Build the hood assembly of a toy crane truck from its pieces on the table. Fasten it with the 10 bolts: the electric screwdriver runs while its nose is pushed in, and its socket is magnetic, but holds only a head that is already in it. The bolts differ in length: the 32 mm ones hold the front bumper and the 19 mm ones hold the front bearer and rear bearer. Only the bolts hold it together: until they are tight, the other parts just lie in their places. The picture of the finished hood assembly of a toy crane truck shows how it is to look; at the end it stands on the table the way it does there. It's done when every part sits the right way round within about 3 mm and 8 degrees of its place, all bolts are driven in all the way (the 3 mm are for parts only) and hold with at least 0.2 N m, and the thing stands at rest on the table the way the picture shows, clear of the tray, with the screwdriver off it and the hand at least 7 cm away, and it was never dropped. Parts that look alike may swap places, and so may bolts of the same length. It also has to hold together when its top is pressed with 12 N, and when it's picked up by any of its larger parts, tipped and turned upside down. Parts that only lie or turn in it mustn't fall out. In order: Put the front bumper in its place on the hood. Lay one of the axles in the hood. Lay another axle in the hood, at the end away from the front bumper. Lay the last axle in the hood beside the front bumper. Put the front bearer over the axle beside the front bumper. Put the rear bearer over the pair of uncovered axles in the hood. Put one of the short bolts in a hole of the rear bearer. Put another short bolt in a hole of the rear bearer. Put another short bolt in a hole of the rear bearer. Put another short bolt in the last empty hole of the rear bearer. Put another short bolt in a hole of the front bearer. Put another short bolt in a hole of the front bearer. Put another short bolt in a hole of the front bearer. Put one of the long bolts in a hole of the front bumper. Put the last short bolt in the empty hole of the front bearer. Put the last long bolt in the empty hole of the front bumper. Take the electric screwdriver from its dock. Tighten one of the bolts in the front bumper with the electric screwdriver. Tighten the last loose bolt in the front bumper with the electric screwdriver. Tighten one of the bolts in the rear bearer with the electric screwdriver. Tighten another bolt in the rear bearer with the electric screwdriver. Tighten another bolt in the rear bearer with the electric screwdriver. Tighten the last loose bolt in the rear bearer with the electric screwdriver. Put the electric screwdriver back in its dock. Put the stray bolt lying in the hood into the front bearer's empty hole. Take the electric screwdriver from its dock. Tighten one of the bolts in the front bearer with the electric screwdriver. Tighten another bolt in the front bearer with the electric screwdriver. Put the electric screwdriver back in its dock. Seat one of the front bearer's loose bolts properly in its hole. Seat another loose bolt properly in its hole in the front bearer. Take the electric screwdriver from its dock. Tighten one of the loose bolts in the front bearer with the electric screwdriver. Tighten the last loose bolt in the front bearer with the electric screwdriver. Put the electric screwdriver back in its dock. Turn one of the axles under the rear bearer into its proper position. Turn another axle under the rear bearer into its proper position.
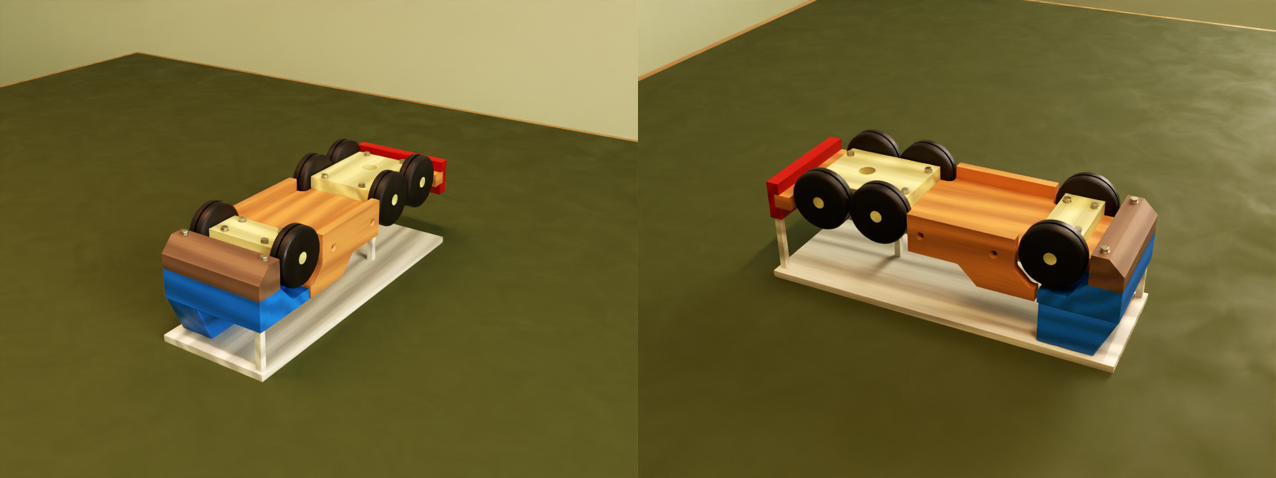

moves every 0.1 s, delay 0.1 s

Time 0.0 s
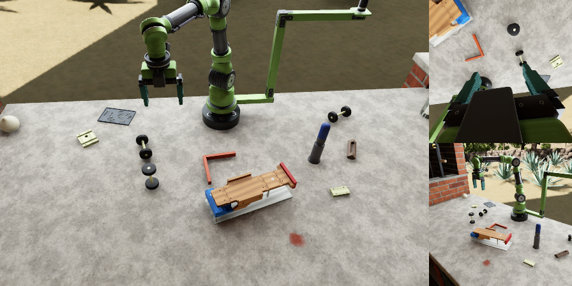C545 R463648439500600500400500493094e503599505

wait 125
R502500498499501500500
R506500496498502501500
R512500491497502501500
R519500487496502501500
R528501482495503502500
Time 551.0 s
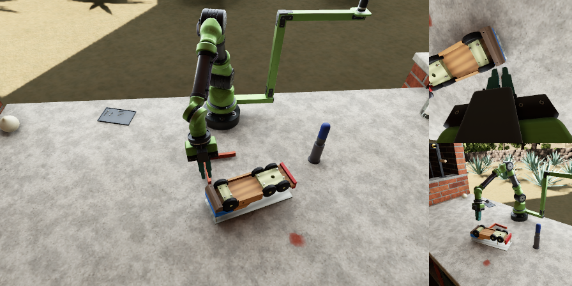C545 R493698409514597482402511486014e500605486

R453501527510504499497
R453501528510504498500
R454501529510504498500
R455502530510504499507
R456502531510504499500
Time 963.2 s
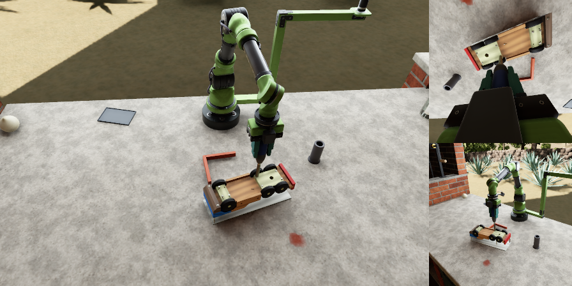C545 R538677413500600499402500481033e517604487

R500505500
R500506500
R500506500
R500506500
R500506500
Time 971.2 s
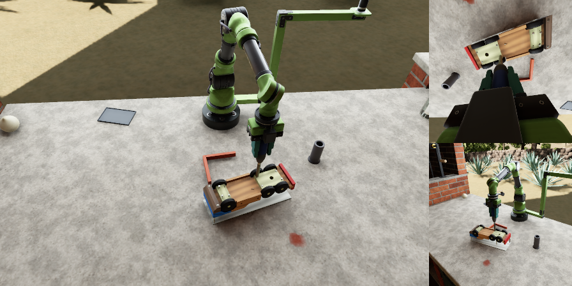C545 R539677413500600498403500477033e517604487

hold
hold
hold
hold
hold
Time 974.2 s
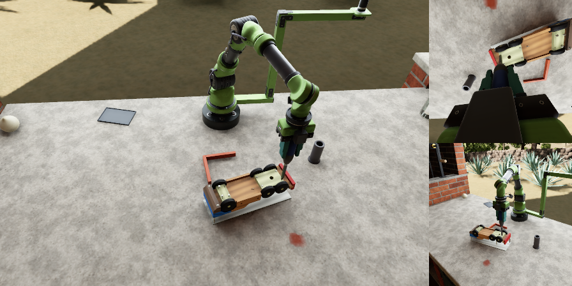C545 R560675411500600499402500480033e525609481

hold
hold
hold
hold
hold
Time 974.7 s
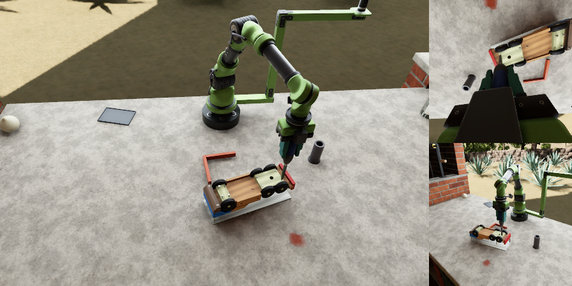C545 R559675410500600499402500480033e525609481

hold
hold
hold
hold
hold
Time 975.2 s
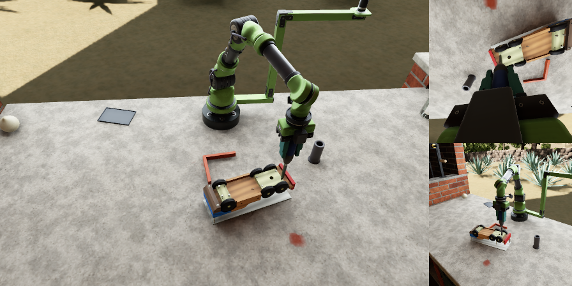C545 R559675410500600499402500480033e525609481

hold
hold
hold
hold
hold
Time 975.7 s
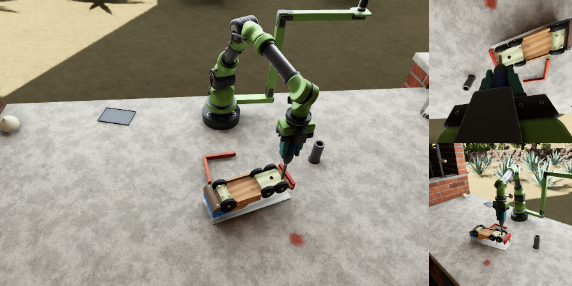C545 R559675410500600499402500480033e525609481

hold
hold
hold
R500501500
R500504499
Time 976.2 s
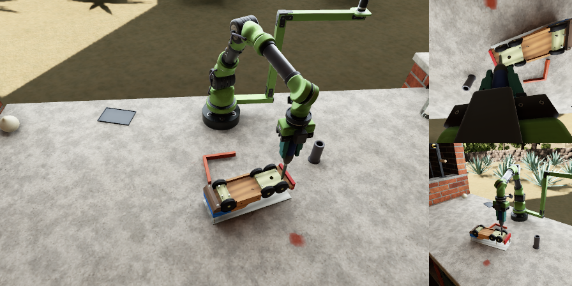C545 R559675410500600499402500480033e525609481

R500505499
R500505500
R500506501
R500506501
R500505500
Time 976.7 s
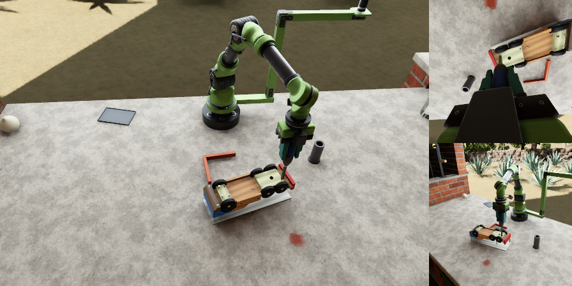C545 R559677410500600498402500480033e525609480

R500505500
R500505500
hold
R500505500
R500506500
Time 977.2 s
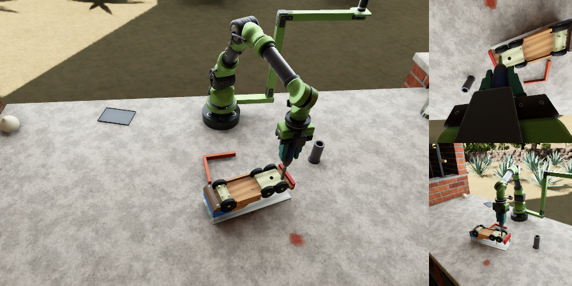C545 R559678410500600499402500480033e525609480

hold
hold
R500506500
hold
hold
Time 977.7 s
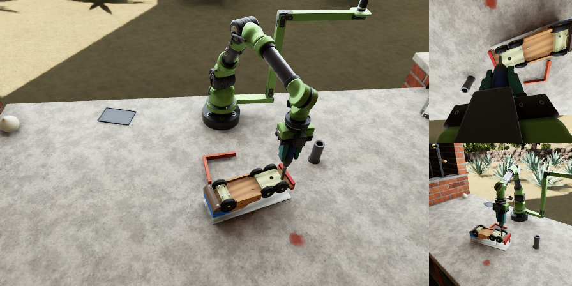C545 R559678410500600499402500480033e525609480

R500506500
hold
R500506501
hold
R500506500
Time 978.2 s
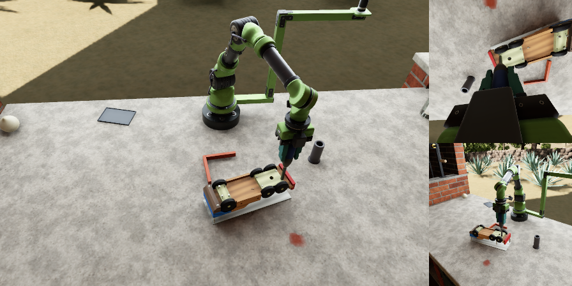C545 R559678410500600498402500480033e525609480

R500506500
hold
hold
hold
R500506500
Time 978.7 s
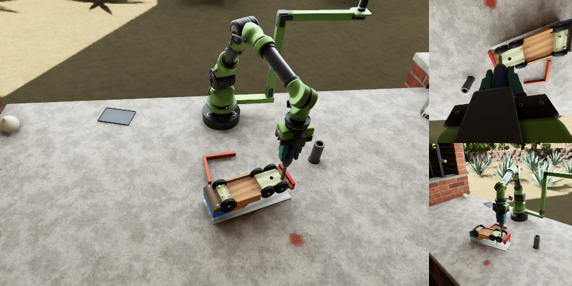C545 R559679410500600498402500480033e525609480

hold
R500507500
hold
hold
hold
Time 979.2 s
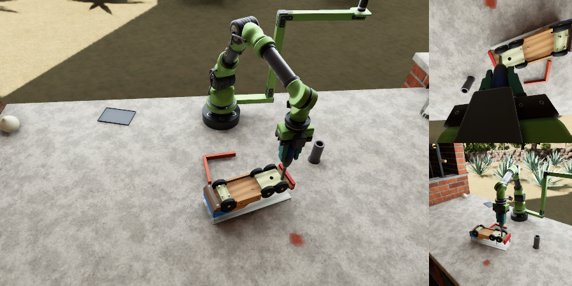C545 R559679410500600499402500480033e525609480

hold
hold
hold
R500507500
hold
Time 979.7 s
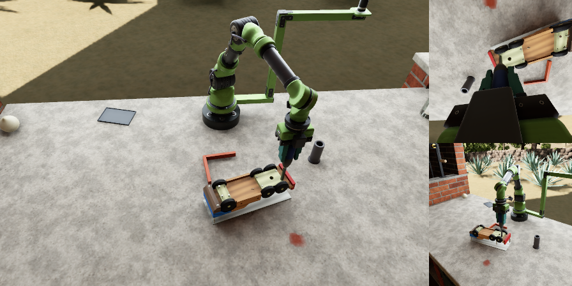C545 R559679410500600499402500480033e525609480

hold
R500506500
hold
hold
R500506500
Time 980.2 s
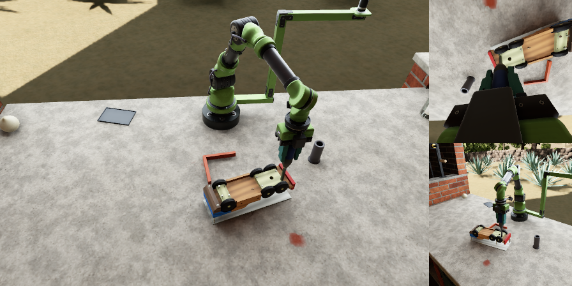C545 R559679410500600499402500480033e525609480

hold
R500506501
hold
R500507500
R500506500
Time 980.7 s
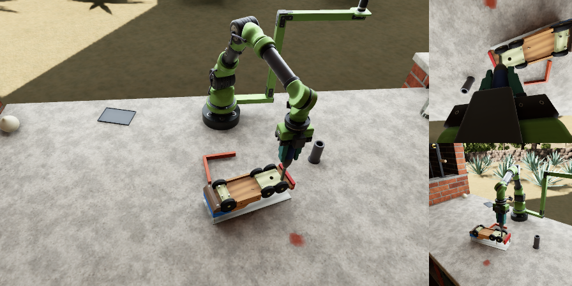C545 R559679410500600498402500480033e525609480

hold
hold
R500507500
hold
hold
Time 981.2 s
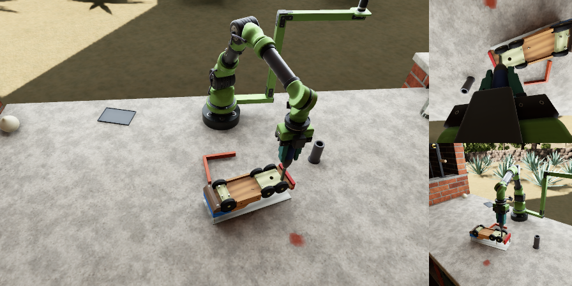C545 R559679410500600499402500480033e525609480

hold
hold
hold
hold
hold
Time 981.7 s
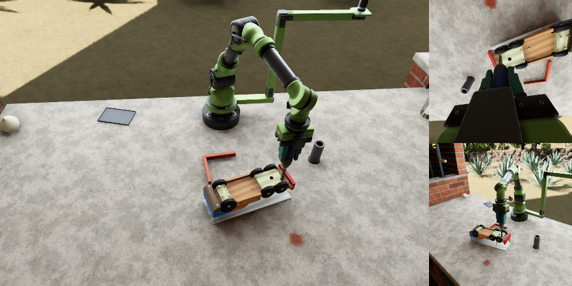C545 R559679410500600499402500480033e525609480

hold
hold
hold
hold
hold
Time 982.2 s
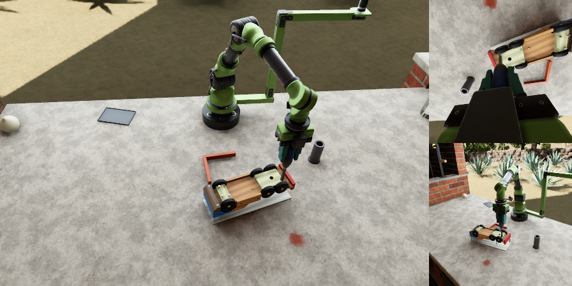C545 R559679410500600499402500480033e525609480

R500506500
hold
hold
hold
hold
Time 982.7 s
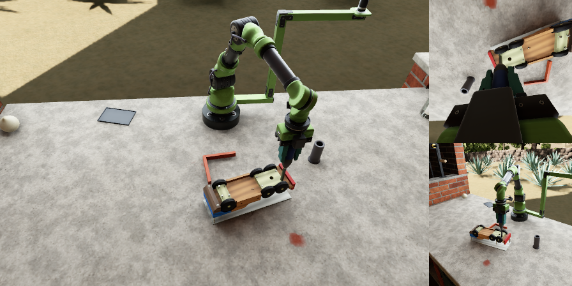C545 R559679410500600499402500480033e525609480

hold
R500505500
R500502500
R500499500500499500500
R500497500500497500500
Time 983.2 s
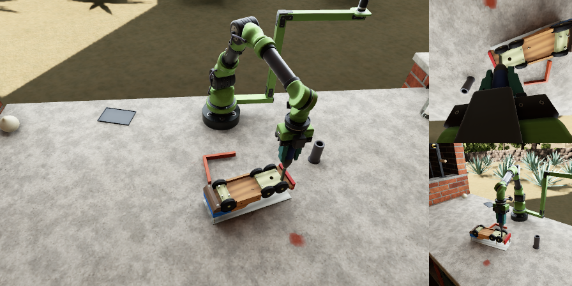C545 R559679410500600499402500480033e525609480

R500497500500497500500
R500497500
R500496500500501500500
R500495500500504500500
R500495500
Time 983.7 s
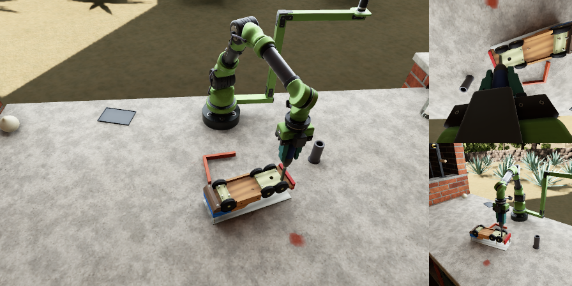C545 R559678410500600499402500478033e525609480

R500496500500499500500
R500497500500497500500
hold
R500499500500499500500
hold
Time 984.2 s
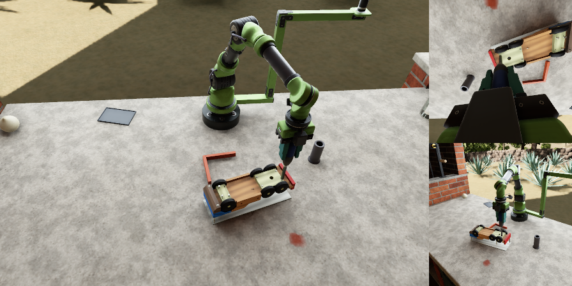C545 R559677410500600499402500478033e525609480

hold
hold
hold
hold
hold
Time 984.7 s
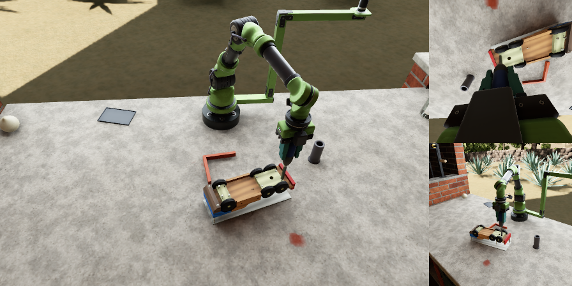C545 R559677410500600499403500477033e525609480

hold
hold
hold
hold
hold
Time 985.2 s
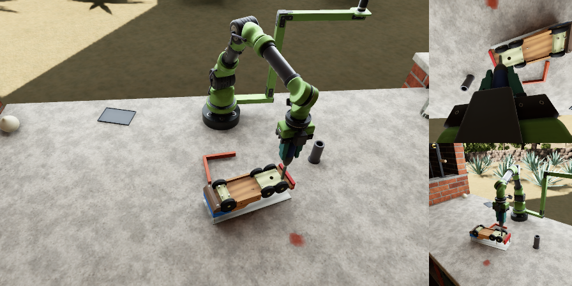C545 R559677410500600499403500477033e525609480

hold
hold
hold
hold
hold
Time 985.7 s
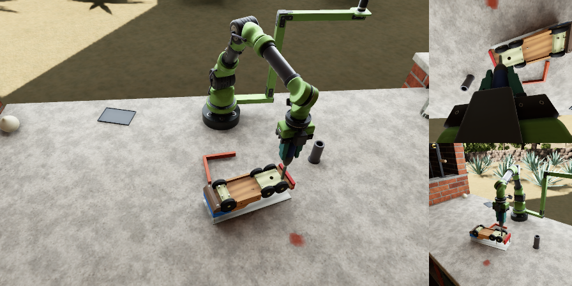C545 R559677410500600499403500477033e525609480

hold
hold
hold
hold
hold
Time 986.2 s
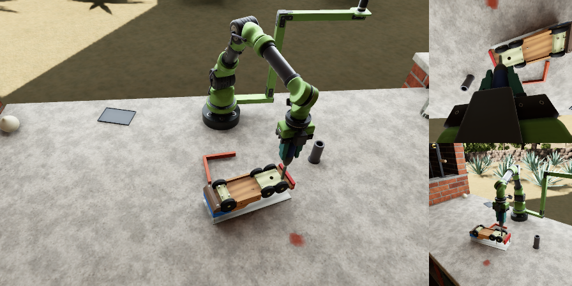C545 R559677410500600499403500477033e525609480

hold
hold
hold
hold
hold
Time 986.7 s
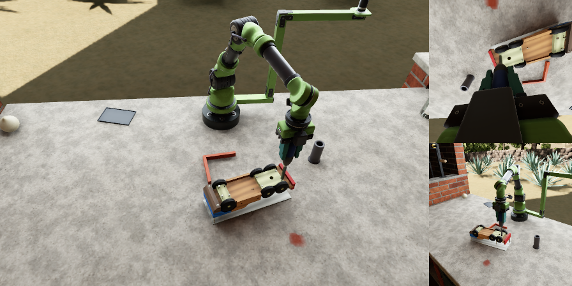C545 R559677410500600499403500477033e525609480

hold
hold
hold
hold
hold
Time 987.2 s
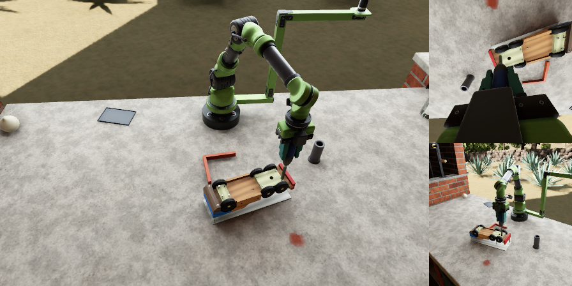C545 R559677410500600499403500477033e525609480

hold
hold
hold
hold
hold
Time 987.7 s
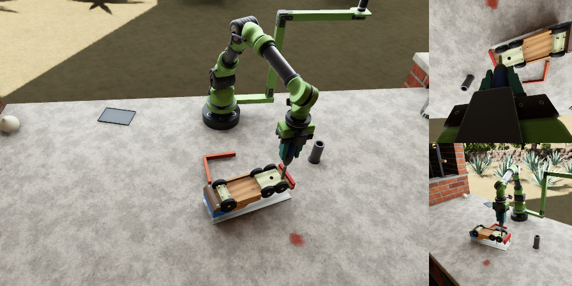C545 R559677410500600499403500477033e525609480

hold
hold
R500498501
R500494501
R502489502500498500500
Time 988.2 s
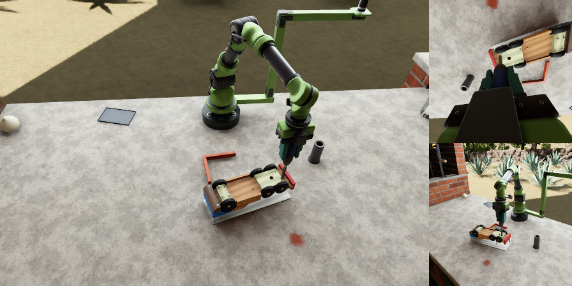C545 R559676410500600499403500477033e525609480

R506485505500495500500
R515487512500491500500
R526494522500487500500
R533499530500484500500
R536500533500484500500
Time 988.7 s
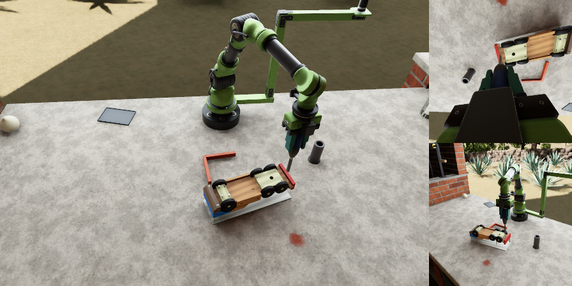C545 R568671417500600499407500462033e526607485

R536500534500485500500
R535500535501485500500
R535501536501485500500
R535502537500486500500
R533502537500485500500
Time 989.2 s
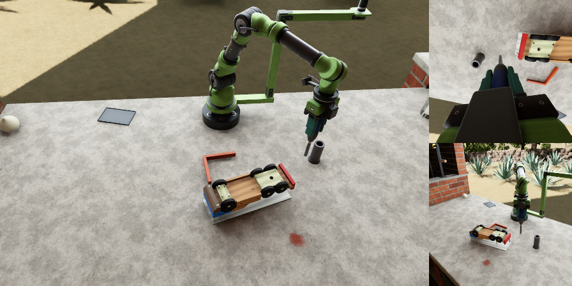C545 R587672436500600499422500438033e530606490

R532503536500484500500
R528505532500485500500
R522509526501486500500
R514514517501490499500
R506520508500495499500
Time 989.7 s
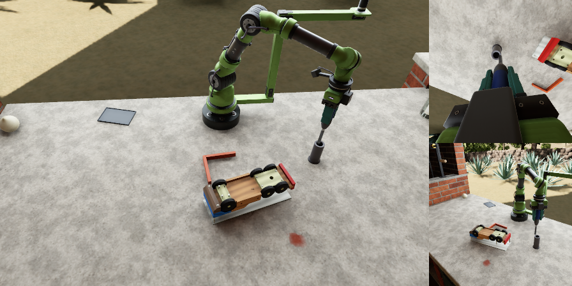C545 R601676453500600500441500419033e535606492

R501523501
R500523499
R500523499
R499523499
R499522500
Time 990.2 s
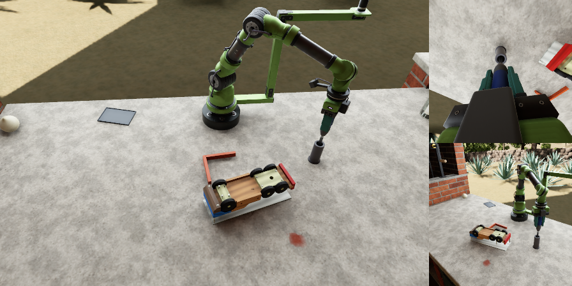C545 R602688453501600499443500418033e536608489

R500522500
R500519500
R500513500
R500507500
hold
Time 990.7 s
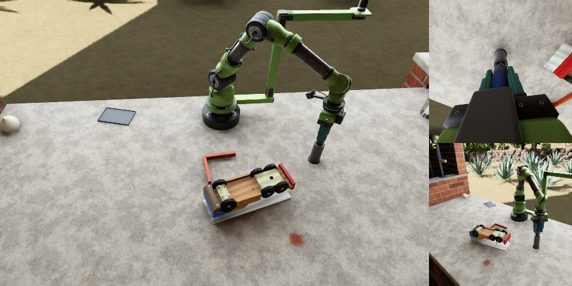C545 R602698453501600499443500418033e538609488

hold
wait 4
R500500500
R500501500
R500502500
R500502500
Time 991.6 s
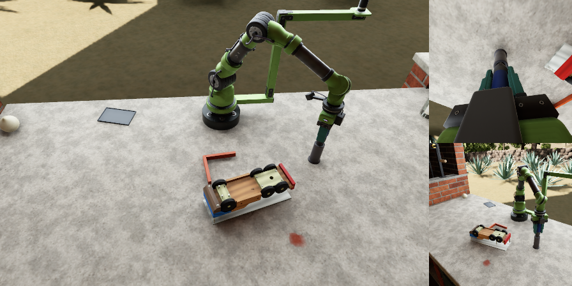C545 R602699453501600499443500418033e538610487

R500501500
R500501500
R500502500
R500502500
R500499500
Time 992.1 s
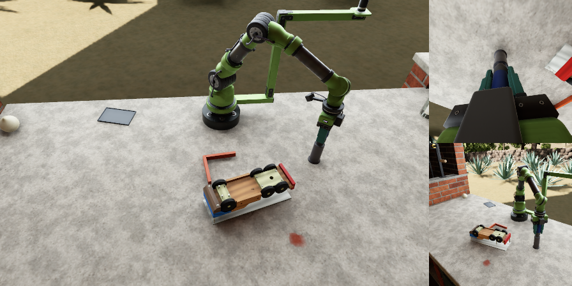C545 R602700453501600499443500418033e539610487

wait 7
R500500501500500500523
hold
hold
hold
hold
hold
